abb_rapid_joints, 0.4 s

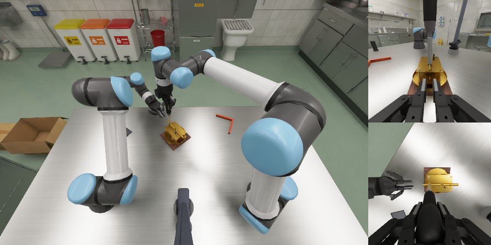R joints 39 20 76 95 90 90, 466 80 284, -1 -1 -100, -78 -63 1, 35. L joints 0 46 75 46 52 9, 542 140 108, -76 -61 -20, -63 78 0, 12. Camera -86 -1 856, 60 -1 -80, -2 -100 0
T_ROB_R: MoveAbsJ [39.0,19.7,75.8,94.8,90.2,89.9], vmax, fine, tool0;
T_ROB_R: g_MoveTo 34.8;
T_ROB_L: MoveAbsJ [-0.1,46.1,75.3,46.2,52.4,9.2], vmax, fine, tool0;
T_ROB_L: g_MoveTo 12.0;

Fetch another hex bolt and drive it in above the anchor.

T_ROB_R: MoveAbsJ [39.0,19.6,74.2,93.1,90.2,89.9], vmax, fine, tool0;
T_ROB_R: g_MoveTo 25.1;
